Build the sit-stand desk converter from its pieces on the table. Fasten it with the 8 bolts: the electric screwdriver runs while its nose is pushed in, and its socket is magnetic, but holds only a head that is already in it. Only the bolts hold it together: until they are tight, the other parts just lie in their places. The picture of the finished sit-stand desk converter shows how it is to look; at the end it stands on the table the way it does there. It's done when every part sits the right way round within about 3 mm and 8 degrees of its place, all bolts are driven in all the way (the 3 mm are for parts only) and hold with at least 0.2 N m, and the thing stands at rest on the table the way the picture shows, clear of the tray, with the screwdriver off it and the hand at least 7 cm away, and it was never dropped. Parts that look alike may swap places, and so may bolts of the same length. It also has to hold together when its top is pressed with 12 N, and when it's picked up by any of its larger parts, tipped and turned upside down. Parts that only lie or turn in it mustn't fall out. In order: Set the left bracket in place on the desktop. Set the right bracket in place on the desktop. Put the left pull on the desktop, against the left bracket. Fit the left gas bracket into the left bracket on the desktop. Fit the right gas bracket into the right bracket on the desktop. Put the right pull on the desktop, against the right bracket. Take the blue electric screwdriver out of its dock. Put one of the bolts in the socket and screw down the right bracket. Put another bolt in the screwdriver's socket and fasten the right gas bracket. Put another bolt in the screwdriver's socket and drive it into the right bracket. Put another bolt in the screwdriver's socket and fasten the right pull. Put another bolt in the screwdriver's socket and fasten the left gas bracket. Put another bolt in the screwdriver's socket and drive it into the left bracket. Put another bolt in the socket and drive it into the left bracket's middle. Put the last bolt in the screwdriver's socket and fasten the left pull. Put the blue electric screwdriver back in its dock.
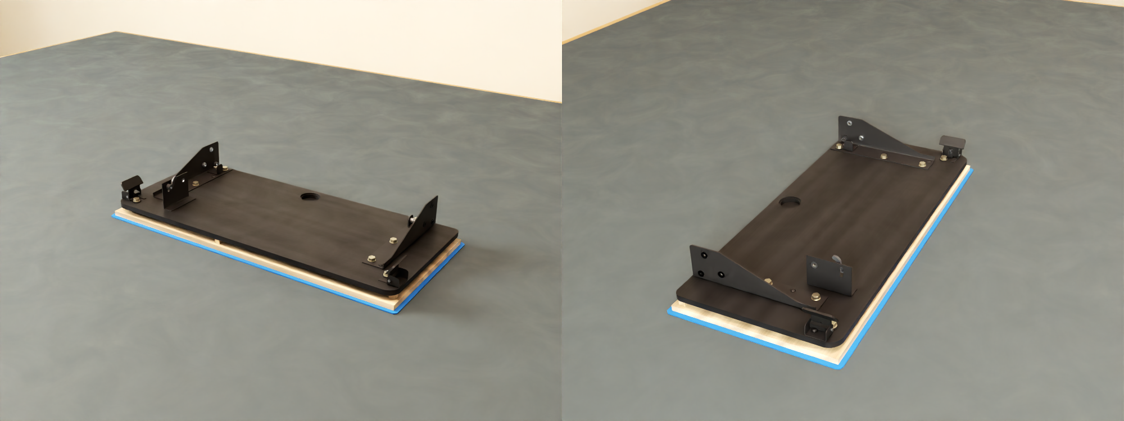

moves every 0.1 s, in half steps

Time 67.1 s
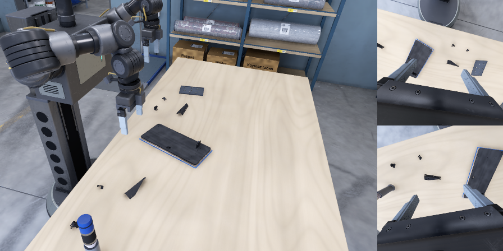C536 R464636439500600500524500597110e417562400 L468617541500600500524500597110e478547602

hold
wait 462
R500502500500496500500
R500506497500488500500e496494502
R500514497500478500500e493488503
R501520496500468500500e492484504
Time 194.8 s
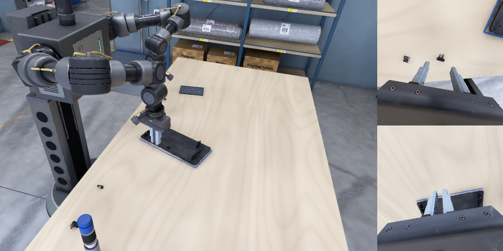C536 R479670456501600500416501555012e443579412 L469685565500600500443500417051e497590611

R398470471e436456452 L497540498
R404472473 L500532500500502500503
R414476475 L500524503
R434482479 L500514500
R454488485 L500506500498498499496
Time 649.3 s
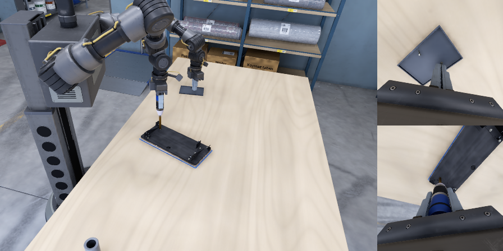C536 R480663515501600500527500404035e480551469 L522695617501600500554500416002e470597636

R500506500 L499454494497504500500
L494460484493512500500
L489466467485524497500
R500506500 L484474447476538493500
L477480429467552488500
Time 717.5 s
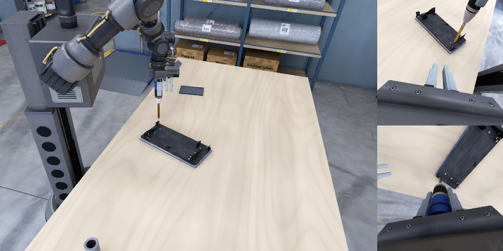C536 R477652521500600500526500404035e471541472 L486670565508569428401500489014e444610664

R495514497e504506508 L462484584560502506500
R498504499 L461482585561500507500
R500498500 L461478585561500507500
L461482585560500506500
L464480580557502506500
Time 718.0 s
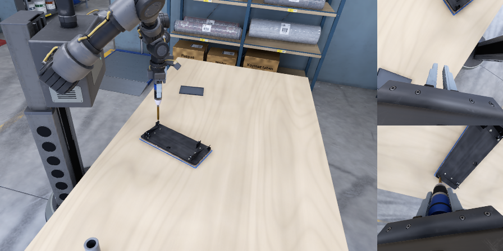C536 R477653521500600500526500404035e472542473 L476665586504596471401501489014e447589661

L470480569551502505500e525428459
L475482556541500505500e520428458
L484486540529500504500
L489492526520500502500e509460474
L495498514
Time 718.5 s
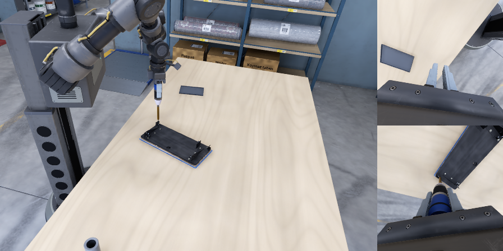C536 R477653521500600500526500404035e472542473 L471662598501600499401501490014e450574653

hold
hold
hold
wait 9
R500500500
R500504500
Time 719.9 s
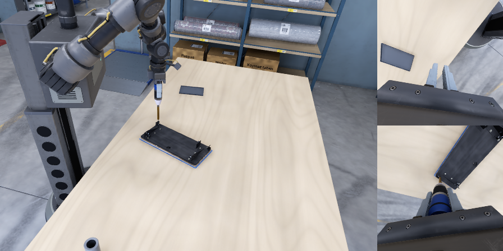C536 R477653521500600500526500404035e472542472 L471662598500600499401500490014e450573652

R500512500
R500518500
R500524497
R500524497
R500520500
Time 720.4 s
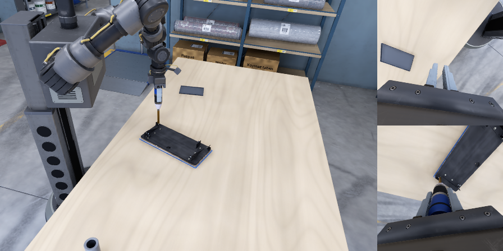C536 R477659521500600500526500404035e475546474 L471662598500600499401500490014e450573652

R500514500
R500508500
R498506499
hold
R500502500
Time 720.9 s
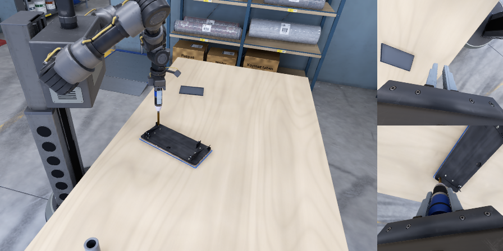C536 R477661521500600500526500404035e476548475 L471662598500600499401500490014e450573652

hold
R499500502
hold
R498498499
hold
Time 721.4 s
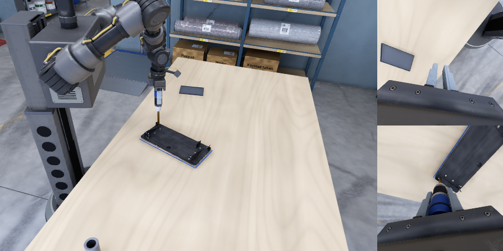C536 R477662521500600500526500404035e476548475 L471662598500600499401500490014e450573652

hold
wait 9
R500502500
R500504500
R500506500
R500504500e501500508
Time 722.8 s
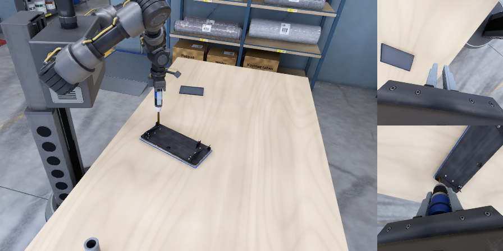C536 R477663521500600500526500404035e477549475 L471662598500600499401500490014e450573652

R498506499
R498506499
R500506500 L500500500
hold
hold
